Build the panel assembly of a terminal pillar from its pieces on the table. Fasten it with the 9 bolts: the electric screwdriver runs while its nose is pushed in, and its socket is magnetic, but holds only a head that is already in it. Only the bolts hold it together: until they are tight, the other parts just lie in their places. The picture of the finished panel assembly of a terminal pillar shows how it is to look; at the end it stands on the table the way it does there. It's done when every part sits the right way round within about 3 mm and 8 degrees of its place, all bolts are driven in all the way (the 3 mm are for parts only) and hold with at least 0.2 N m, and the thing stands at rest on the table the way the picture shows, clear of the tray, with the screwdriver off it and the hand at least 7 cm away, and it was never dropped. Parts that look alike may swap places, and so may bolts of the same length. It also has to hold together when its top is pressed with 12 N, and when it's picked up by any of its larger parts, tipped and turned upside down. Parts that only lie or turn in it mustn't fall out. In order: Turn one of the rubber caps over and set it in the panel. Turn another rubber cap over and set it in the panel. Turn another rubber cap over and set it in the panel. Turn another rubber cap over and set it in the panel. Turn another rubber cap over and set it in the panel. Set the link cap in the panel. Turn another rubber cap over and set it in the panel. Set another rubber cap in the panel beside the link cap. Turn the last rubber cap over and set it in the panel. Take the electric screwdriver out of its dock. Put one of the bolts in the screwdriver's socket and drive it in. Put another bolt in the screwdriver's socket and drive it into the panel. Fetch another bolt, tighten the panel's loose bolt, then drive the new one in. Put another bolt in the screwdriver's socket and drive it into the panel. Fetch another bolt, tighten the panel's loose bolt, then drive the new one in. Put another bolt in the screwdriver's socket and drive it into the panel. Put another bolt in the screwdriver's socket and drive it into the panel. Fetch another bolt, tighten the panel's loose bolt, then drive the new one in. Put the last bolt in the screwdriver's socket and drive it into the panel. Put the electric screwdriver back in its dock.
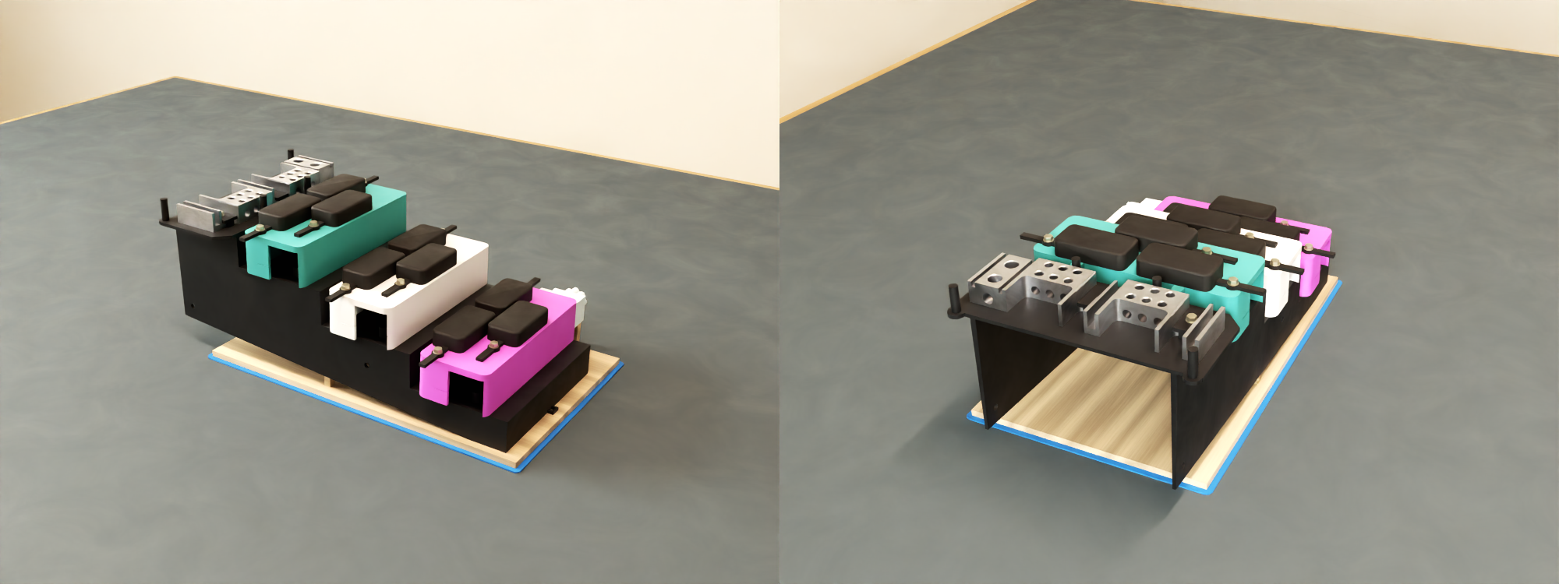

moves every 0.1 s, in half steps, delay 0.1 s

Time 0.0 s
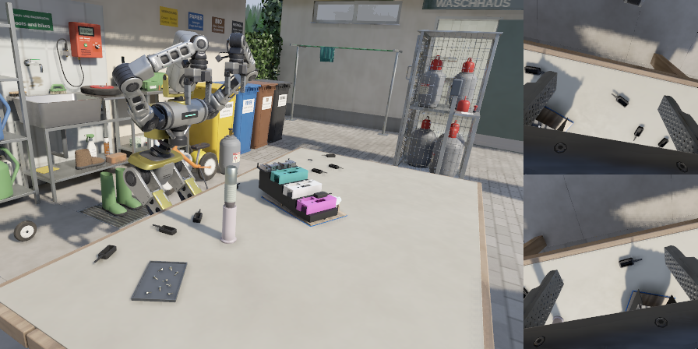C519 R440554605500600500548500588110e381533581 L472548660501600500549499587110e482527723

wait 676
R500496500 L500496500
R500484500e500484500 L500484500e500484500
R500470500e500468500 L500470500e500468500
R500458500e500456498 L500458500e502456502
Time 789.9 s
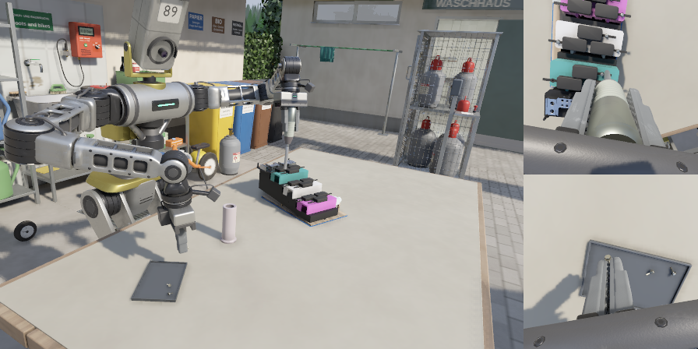C519 R462618444507599511547506412001e387553429 L529566558506598481415496448034e507543630

R557456567518490478500 L492496422483500517500
R555462569518490478500 L490500412479500520500
R556466575518492476500 L488502411478500522500
R559470579518492474500 L486504413480500522500
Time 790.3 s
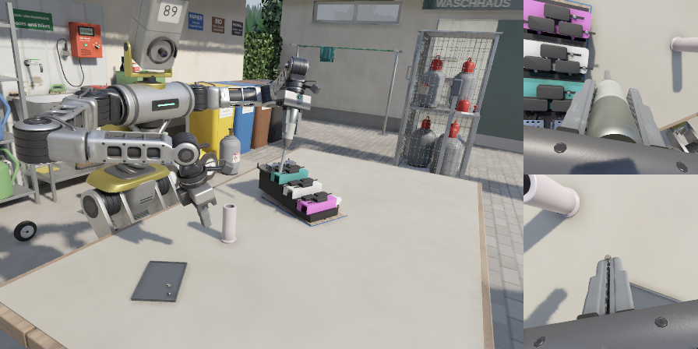C519 R474608459522594525555510417001e392553429 L527565541494595469417478449034e511544620

R561476580517490472500e534508506 L488506423483500517500
R562486584519490472500 L490506437486500513500
R563494586519492472500 L492506455490500510500
R562502582517492472500 L493506475493500505500
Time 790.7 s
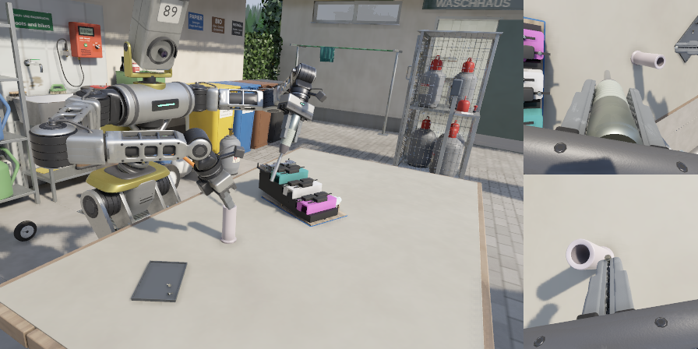C519 R488603477537584540562509422001e399556431 L525567524481588457421460454034e513548610

R561508580515492473500 L496502489
R561514578515494473500
R558518573515494473500 L500498500
R550520560512496475500
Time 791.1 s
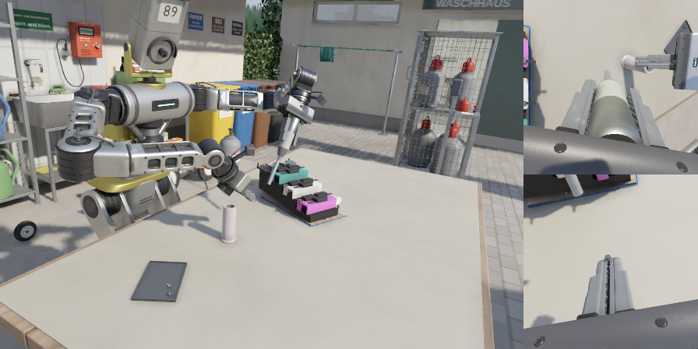C519 R501604496550569552568506427001e409564435 L524568520479586454422457455034e514549608

R535516545509498482500
R519510527506498489500
R510504512503498493500
R505502503501500496500
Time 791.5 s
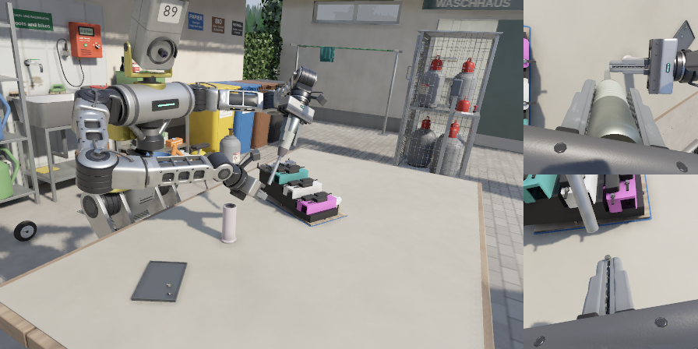C519 R509607506557558558571502429001e415571440 L524568520479586454422457455034e514549608

hold
R498502500500500500500
L500498500500500502500
hold
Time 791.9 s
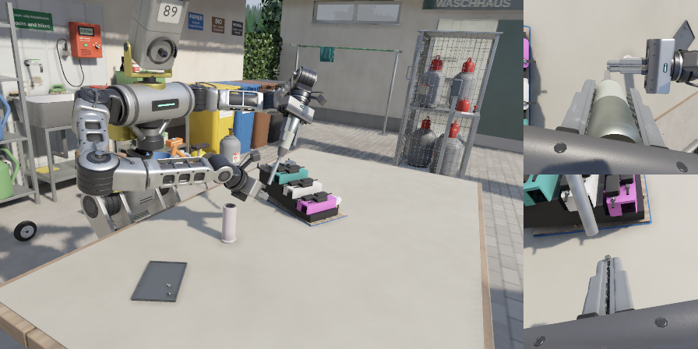C519 R510608507558556559571501429001e415572440 L524568520479586454422457455034e514549608

hold
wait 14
L500500500
L499504494
L498510490
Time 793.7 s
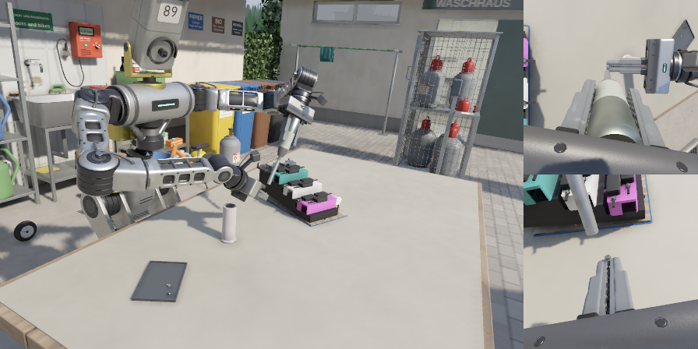C519 R510608507558556559571501429001e415572440 L524568520478586455422456455034e514549608

L497518486
L496520487
L496516491
R500498500 L497510494
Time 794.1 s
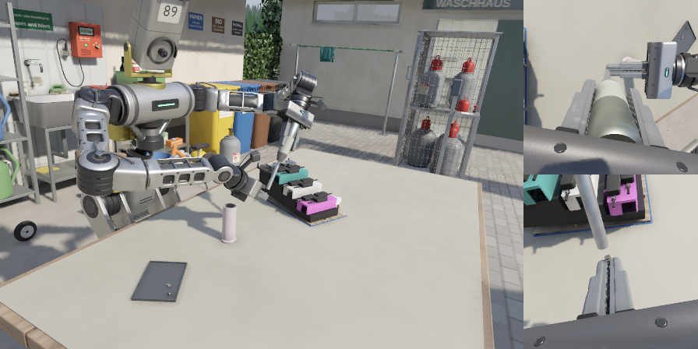C519 R510608507558557559571501429001e415572440 L523572518478586455422456455034e514550606

Re502492498 L497508496
L495506497
L495508497
L495510495
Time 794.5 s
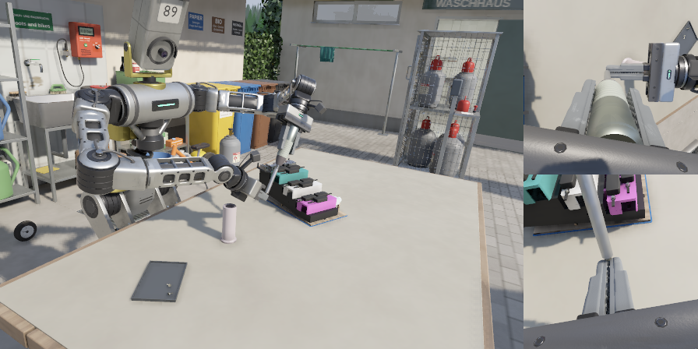C519 R510608507558557559571501429001e415571440 L523574517478586455422456455034e514551606

L495514495
L495514495
L497512496
L498510498
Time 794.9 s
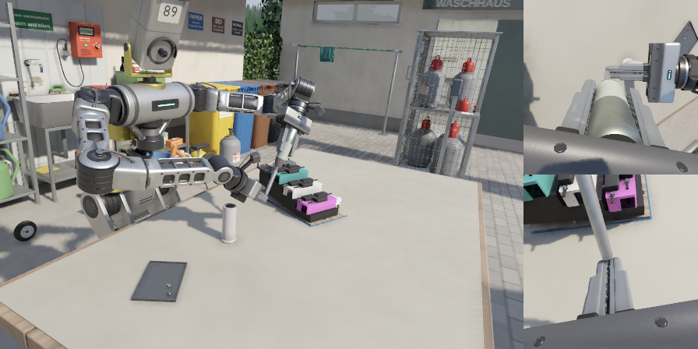C519 R509609506557558558571501429001e415571440 L522575516478586454422456455034e514552606

L496508499
hold
L496504499
R503488504 L495504497
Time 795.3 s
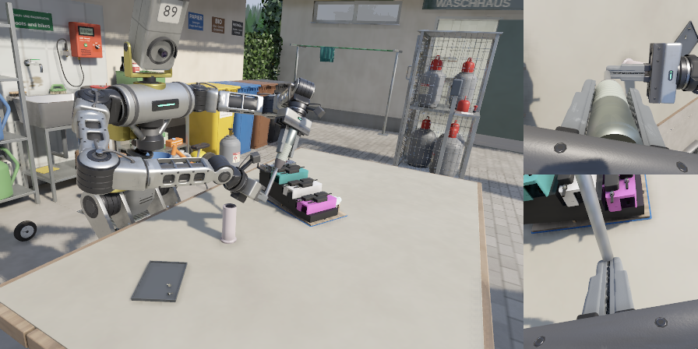C519 R509609506557558558571501429001e415571440 L522576516478586454422456455034e514553606

L495504495
L497500496
L500492500
L503488504
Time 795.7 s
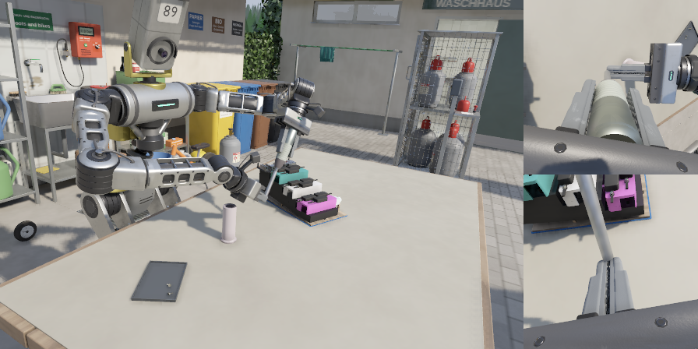C519 R509609506557558558570501429001e415571439 L522576516478587455422457455034e514552605

L500492502
L500496500
hold
hold
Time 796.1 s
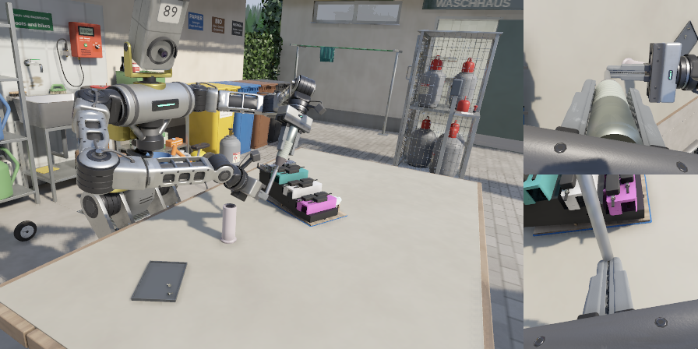C519 R510608506558557559571501429001e415571440 L523574516478587455422457455034e514552605

L500498500498500500500
hold
hold
hold
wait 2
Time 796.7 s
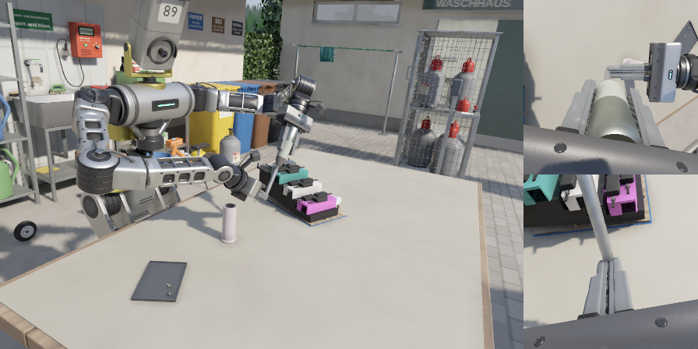C519 R510607507558557559571501429001e415571440 L523574516478586455422457455034e514552606

hold
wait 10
R500500502500500500514
R500500502500500500511
hold
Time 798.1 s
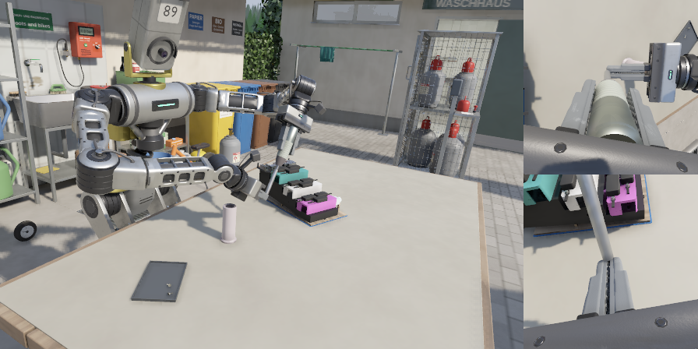C519 R510608507558557559571501429001e415571440 L523574516478586455422457455034e514552605

hold
R498500498
R493496495 L501488504
R488492490 L504476509
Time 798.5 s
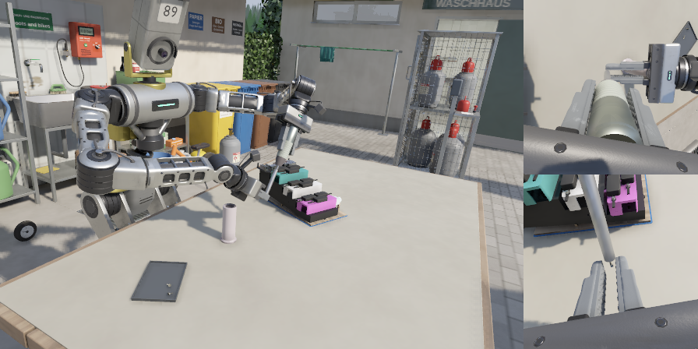C519 R509607507558557559571501429012e415571440 L523574516478586454422456455034e514552606

R487490482501502506500 L504476513502500498500
R483490475500506512500 L503484518503500495500
R471484463502512520500 L500484535507500493500
R460478448501516530500 L498480555510500490500
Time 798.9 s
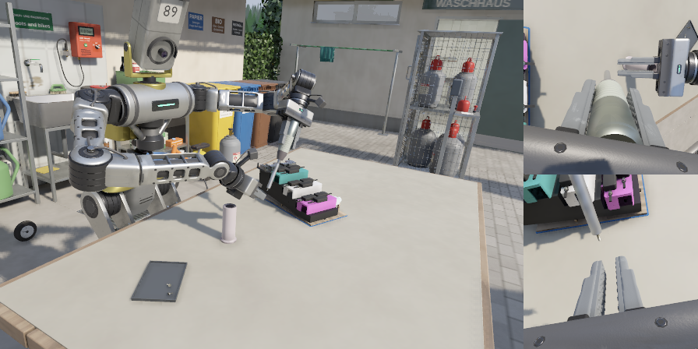C519 R506605502556560557568506427012e412569438 L523570520480588456421459454034e514550607

R451474434501522538500 L493480572516500485500
R449476422500526543500 L489482585519500480500e488474559
R444482419500530545500 L485480598521500480500
R440488417498534545500 L485478604521500480500
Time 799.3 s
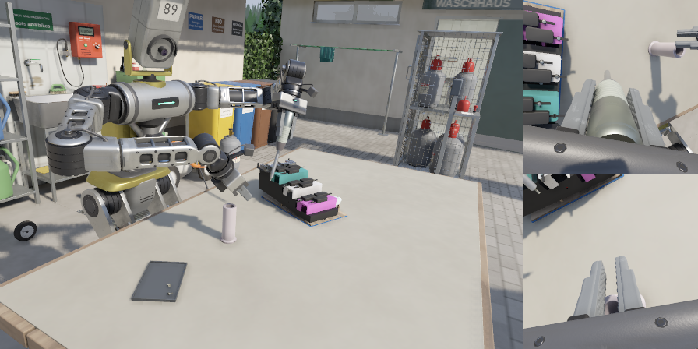C519 R495600487546575548549524416012e404559433 L522565537492594467417475450034e512545617

R437500414496534543500 L487486596519500480500
R437506410495536542500 L491492583517500483500
R437514410493538540500 L493504564514500487500
R437522412491538538500 L495512548511500492500
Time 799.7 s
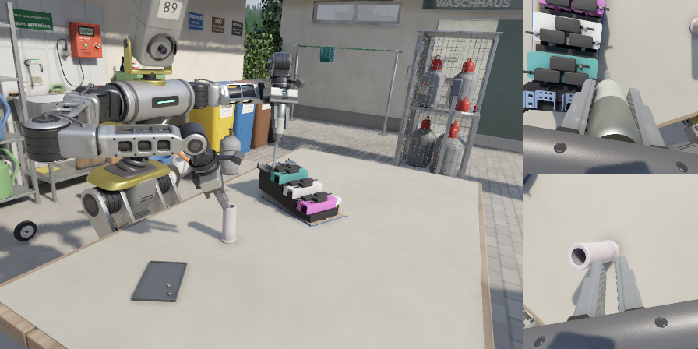C519 R481600467531588535516532407012e396552430 L519563557506598480415495448034e507542630

R440530415488538535500 L497516529507500495500
R441538419488538533500 L500514512
R441546421487536531500 L500508502
R441554423487536529500
